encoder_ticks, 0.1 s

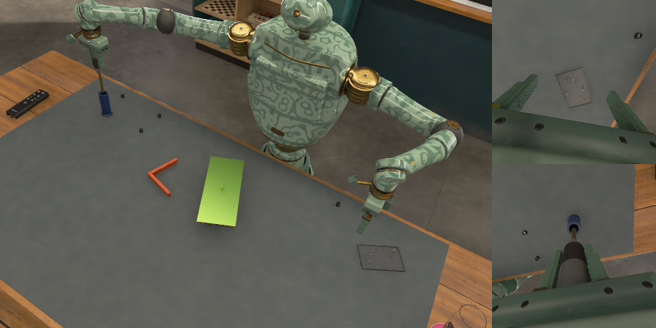R joints 78 81 -49 53 123 -131 16, 375 -718 1013, 0 0 -100, -1 -100 0, 33. L joints 81 83 -71 110 124 -111 -27, 415 445 950, 0 0 -100, -100 0 0, 110. Torso joints 288. Base. Camera 1310 432 1930, -63 -30 -71, -51 85 9
2939,2975,1488,2650,3445,562,2230,33,2965,2991,1240,3297,3463,781,1741,110,288,0,0,2048

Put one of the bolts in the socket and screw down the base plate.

2940,3003,1483,2759,3504,539,2333,23,2921,3037,1233,3254,3419,861,1617,110,288,0,0,2048
